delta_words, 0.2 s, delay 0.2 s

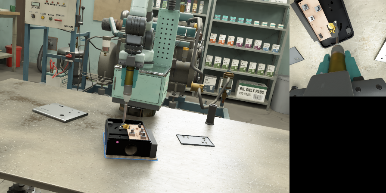R -27 272 1182, 0 100 0, -100 0 7, 34. Camera 501, 4 26 97, 99 -14 0

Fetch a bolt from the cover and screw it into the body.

R down 3 close 10
